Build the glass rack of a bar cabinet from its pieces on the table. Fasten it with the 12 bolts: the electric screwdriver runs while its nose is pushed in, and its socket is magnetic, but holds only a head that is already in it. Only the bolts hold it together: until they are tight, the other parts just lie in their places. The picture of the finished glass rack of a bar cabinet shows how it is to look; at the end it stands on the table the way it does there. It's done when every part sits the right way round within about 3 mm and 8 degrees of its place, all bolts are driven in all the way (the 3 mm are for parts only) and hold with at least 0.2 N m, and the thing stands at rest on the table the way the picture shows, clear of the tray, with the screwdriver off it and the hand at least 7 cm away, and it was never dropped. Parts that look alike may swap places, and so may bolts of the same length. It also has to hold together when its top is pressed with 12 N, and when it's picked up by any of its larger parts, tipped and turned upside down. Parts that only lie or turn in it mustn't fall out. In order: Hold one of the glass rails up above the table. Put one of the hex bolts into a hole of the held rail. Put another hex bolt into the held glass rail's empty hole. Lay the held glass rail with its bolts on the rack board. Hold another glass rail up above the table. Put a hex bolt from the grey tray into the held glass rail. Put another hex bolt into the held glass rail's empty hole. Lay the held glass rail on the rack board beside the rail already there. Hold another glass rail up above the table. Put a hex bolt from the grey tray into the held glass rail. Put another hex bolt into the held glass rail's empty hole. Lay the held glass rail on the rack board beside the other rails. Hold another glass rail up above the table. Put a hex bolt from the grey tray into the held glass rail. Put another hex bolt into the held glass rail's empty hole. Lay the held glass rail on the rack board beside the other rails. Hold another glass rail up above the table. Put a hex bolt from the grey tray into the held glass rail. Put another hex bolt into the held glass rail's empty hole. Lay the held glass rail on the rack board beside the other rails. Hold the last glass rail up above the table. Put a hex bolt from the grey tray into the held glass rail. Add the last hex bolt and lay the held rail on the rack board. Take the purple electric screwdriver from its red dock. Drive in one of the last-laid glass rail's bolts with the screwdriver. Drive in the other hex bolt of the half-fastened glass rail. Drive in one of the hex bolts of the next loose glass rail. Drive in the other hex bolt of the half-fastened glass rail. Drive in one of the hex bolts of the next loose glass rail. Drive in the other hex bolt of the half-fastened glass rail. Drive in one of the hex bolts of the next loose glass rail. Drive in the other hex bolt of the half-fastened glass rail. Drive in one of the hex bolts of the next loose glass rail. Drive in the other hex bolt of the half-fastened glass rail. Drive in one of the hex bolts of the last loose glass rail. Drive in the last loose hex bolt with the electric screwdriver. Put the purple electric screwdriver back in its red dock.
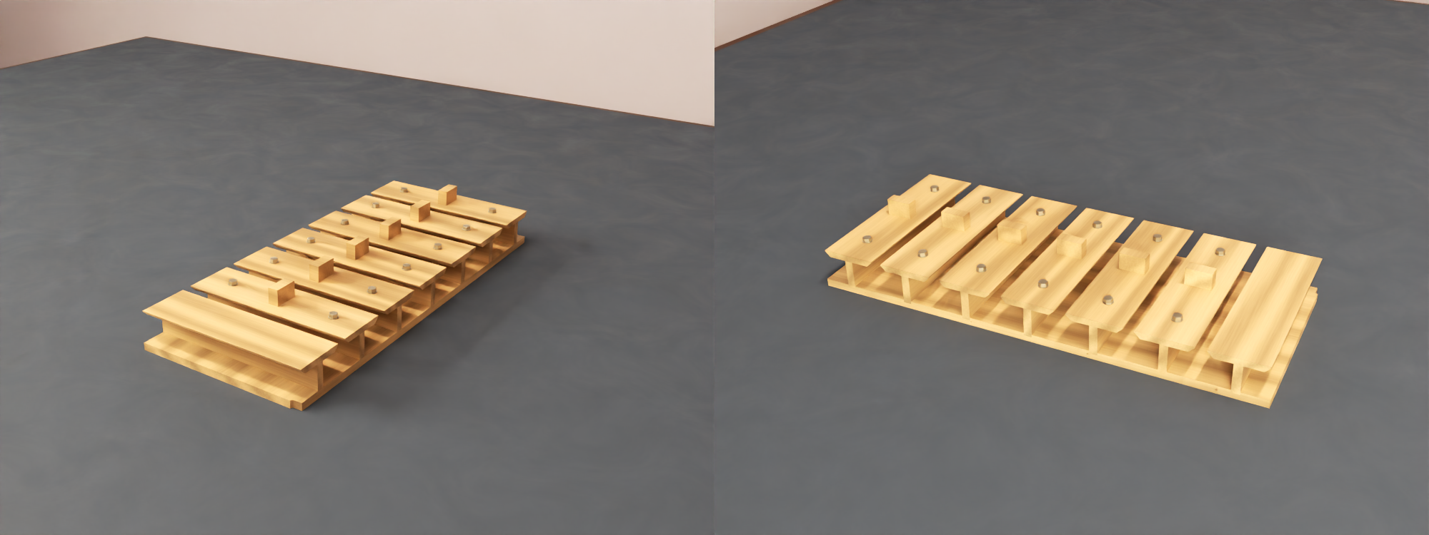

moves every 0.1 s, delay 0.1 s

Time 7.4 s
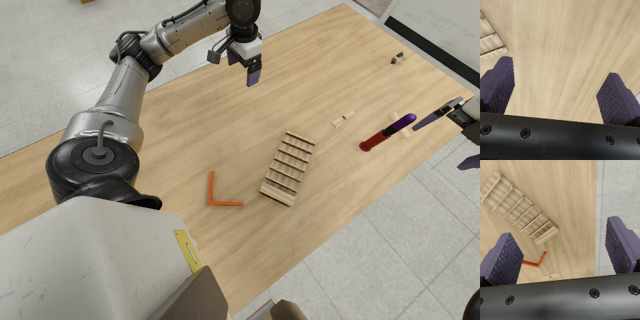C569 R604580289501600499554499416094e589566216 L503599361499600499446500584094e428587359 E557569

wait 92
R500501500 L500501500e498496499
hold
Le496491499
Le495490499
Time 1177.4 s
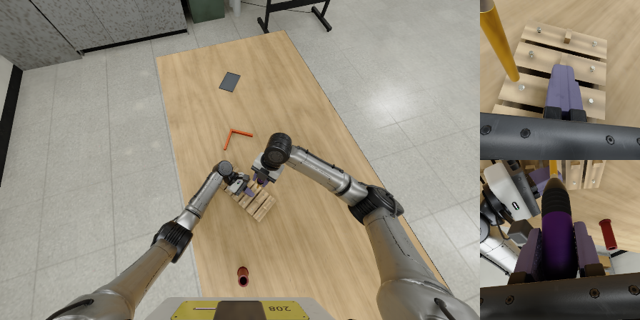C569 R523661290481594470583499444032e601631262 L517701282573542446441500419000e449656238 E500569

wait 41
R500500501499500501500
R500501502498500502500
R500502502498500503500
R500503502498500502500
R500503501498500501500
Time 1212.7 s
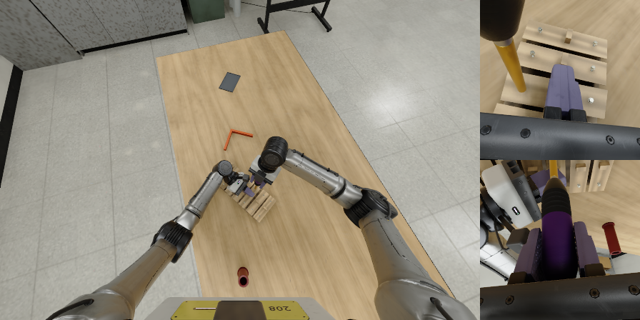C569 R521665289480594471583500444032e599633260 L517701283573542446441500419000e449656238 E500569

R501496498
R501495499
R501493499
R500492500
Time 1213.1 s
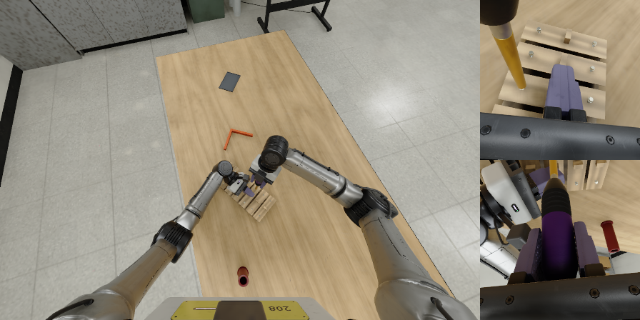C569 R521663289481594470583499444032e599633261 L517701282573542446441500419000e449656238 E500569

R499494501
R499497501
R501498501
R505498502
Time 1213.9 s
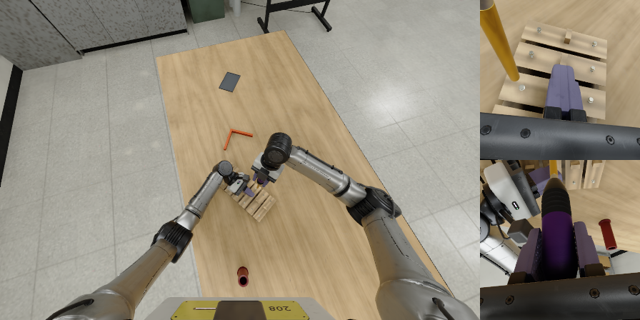C569 R523661290481594470583499444032e601632261 L517701282573542446441500419000e449656238 E500569

hold
hold
hold
hold
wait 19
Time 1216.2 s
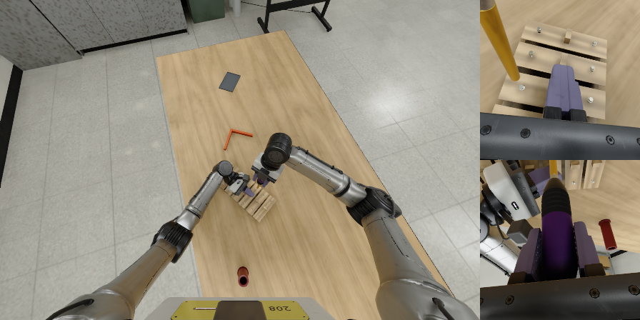C569 R523661290481594470583499444032e601632261 L517701282573542446441500419000e449656238 E500569

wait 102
R500499499
R502499496
R503500492501500500500
R503500485501500501500
R501500478502500502500
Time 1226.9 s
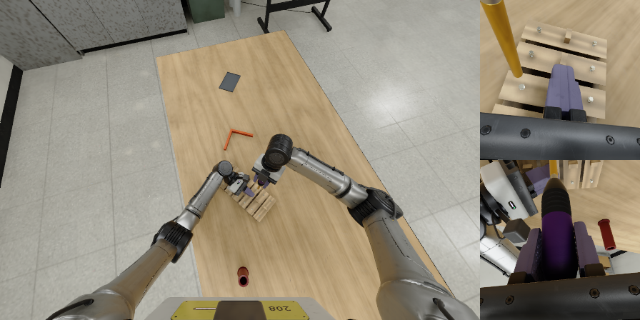C569 R524661287481594471583500444032e603632259 L517701282573542446441500419000e449656238 E500569

R499499471502500503500
R494499467503500503500
R489500469503500504500
R484500474503500504500
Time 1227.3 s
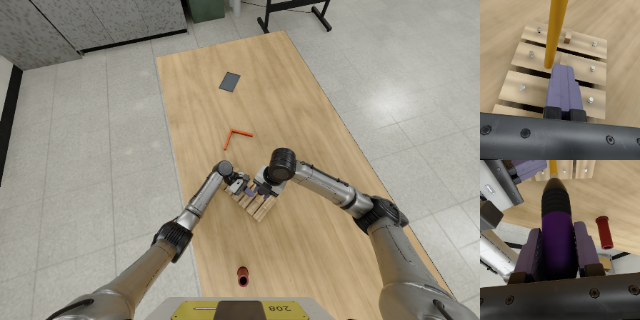C569 R522661275477594475583506444032e605636252 L517701282573542446441500419000e449656238 E500569

R482500481503500503500
R483499487502500502500
R487499494501500502500
R492500499
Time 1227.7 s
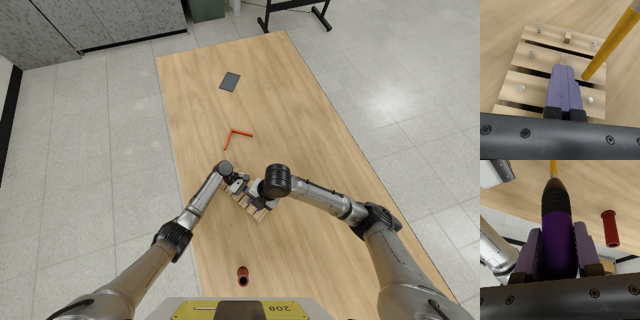C569 R515661268473594478582511444032e602639251 L517701282573542446441500419000e449656238 E500569

R496500501
hold
R500499500
hold
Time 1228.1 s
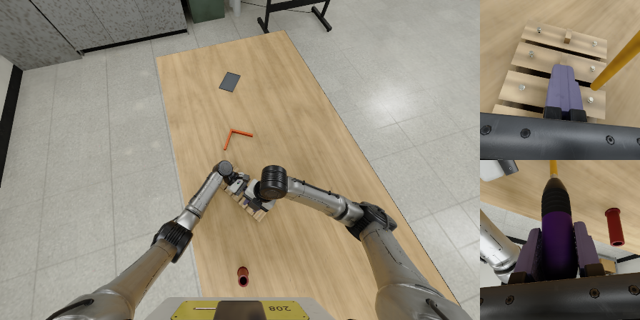C569 R514661268472594478582512444032e601639251 L517701282573542446441500419000e449656238 E500569

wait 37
R498501501
R495502503
R494503503
R495503503
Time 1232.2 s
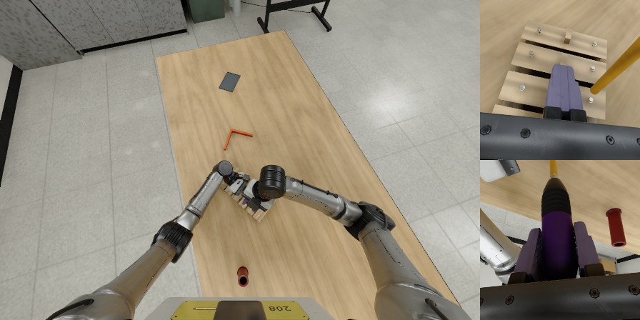C569 R512662269472594478582512444032e599640251 L517701282573542446441500419000e449656238 E500569

R498504502
R499503501
hold
hold
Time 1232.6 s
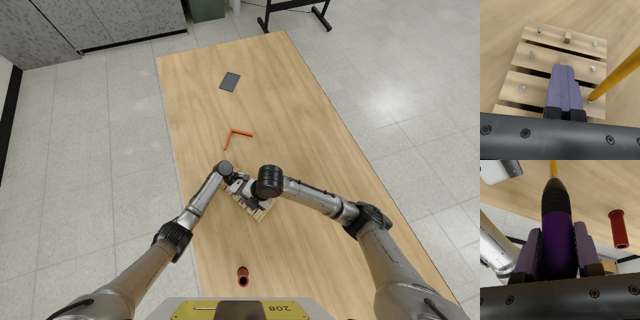C569 R512664269472594478582512444032e599640251 L517701282573542446441500419000e449656238 E500569

hold
hold
hold
hold
R500500500
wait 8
R499499501500500499500
R498499501
hold
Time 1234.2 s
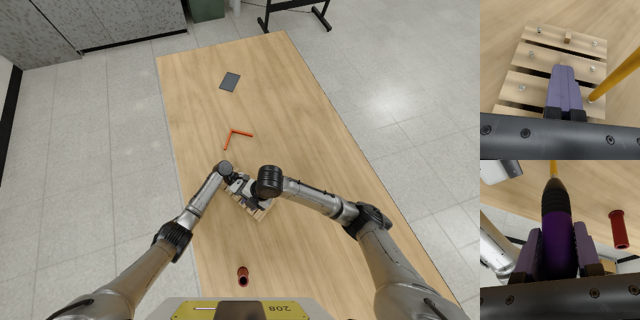C569 R511664269473594478582511444032e598640252 L517701282573542446441500419000e449656238 E500569

hold
hold
hold
Re498503496
hold
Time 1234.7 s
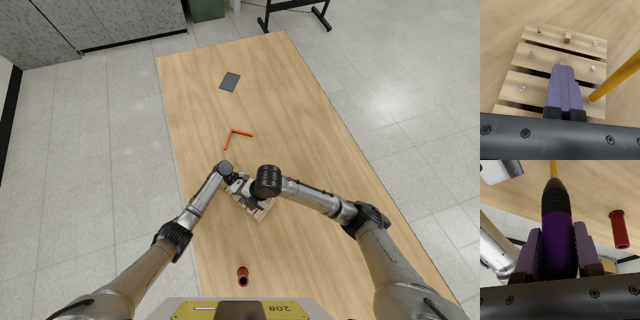C569 R511664269473594478582511444032e598641251 L517701282573542446441500419000e449655238 E500569

R500500500
hold
hold
hold
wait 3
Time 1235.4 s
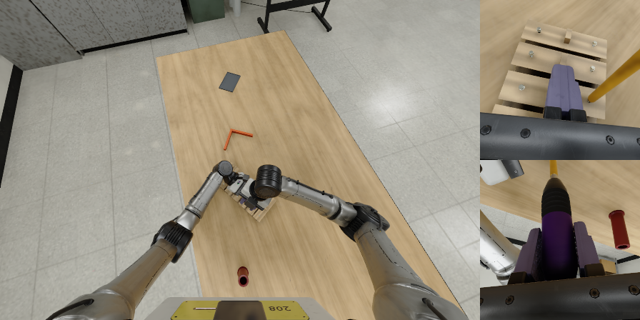C569 R511664269473594478582511444032e597641251 L517701282573542446441500419000e449656238 E500569

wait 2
R500500500
hold
R500501500
R500501500
R500502500
R500503500
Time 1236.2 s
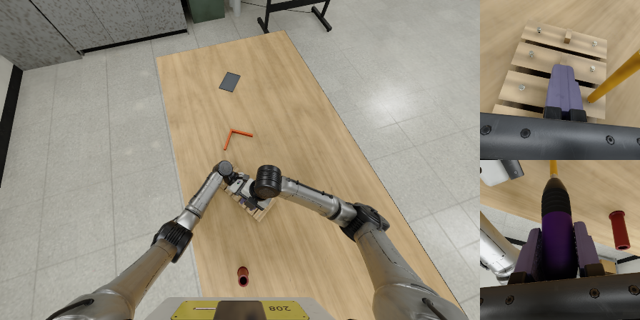C568 R507663275473594479582511444032e593639256 L513699288573542446441500420000e445653243 E500569

R500504501
R500504501
hold
R499503500500500499500
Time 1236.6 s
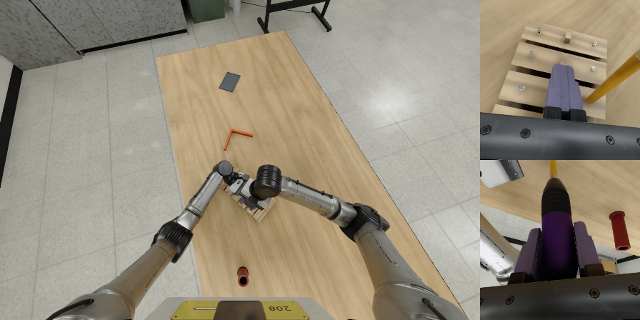C568 R507663275473594478582511444032e593640256 L513699288573542446441500419000e445653243 E500569

R497502501499500498500
R496502503498500497500
R496502503498500497500
R496503503498500498500
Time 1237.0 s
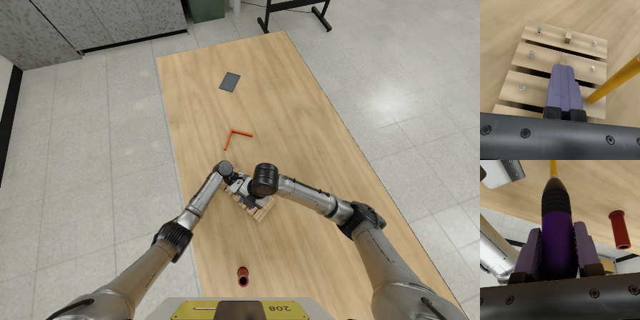C568 R506663276476594476583507444032e591640258 L513699288573542446441500420000e445654243 E500569

R496503503498500498500
R496503503498500497500
R496502503498500497500
R496502503498500498500
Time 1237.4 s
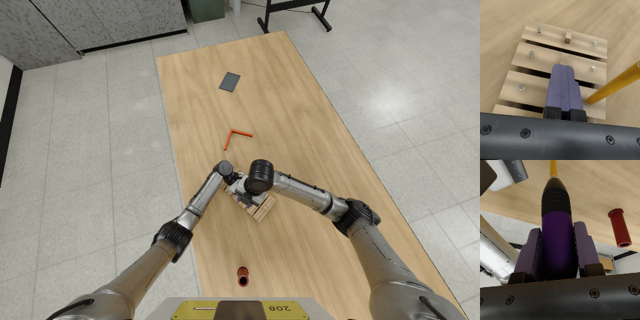C568 R504663277479594473583502444032e587639260 L513699288573542446441500420000e445654243 E500569

R497502504498501498500
R497502502
R499503501
R500503501500500500500
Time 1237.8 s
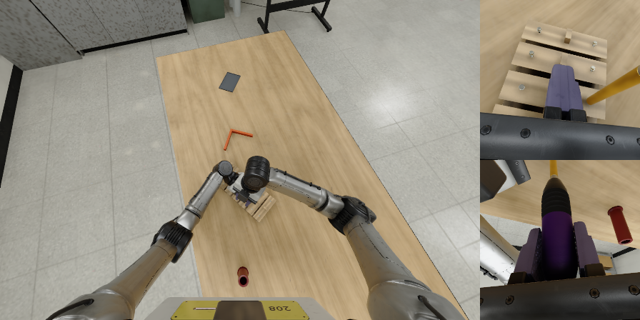C568 R503663278481594471583499444032e585639261 L513699288573542446441500420000e445653243 E500569

hold
hold
hold
hold
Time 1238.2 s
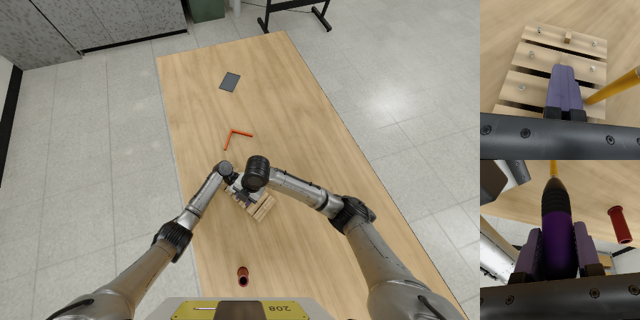C568 R503664279481594470583499444032e585639261 L513699288573542446441500419000e445653243 E500569

R500503500
hold
hold
hold
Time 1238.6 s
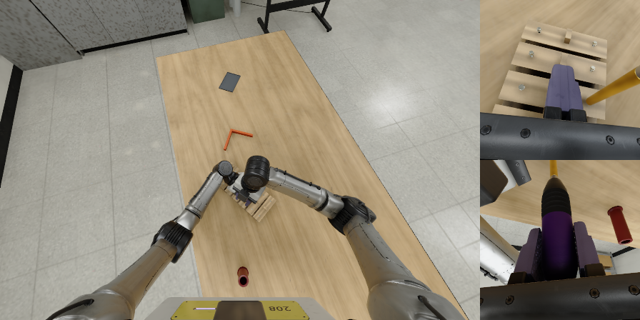C568 R503664279481594470583499444032e585639261 L513699288573542446441500419000e445653243 E500569

hold
R500503500
R500503499
hold
